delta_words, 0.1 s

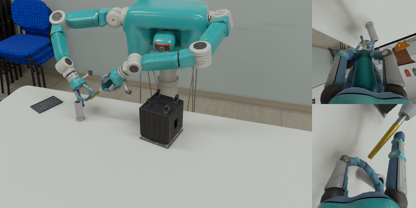R -353 840 1331, 57 71 -42, -59 0 -80, 0, tips 0 -5 111, 84 0 118, 0 6 112, -75 0 122. L -245 738 1288, -68 68 26, -8 28 -96, 26, tips 0 20 122, 20 0 122, 0 -20 122, -21 0 122. Base. Camera 1693, -1 55 84, 100 1 0

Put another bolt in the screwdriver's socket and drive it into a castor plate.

R down 1 tipaway 0t500508493i501500500m500488489r500500500 L up 1 close 15t499469478i460506465m498537471r541506465 B500500500
